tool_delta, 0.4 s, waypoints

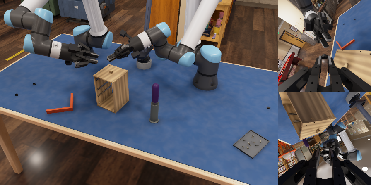R -218 561 1037, 91 36 20, -1 -48 88, 25. L -123 555 1037, -88 35 -33, 2 71 71, 15. Camera 845, 0 59 81, 100 0 0

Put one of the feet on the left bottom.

R495499504493490528500 L500500500500500500485
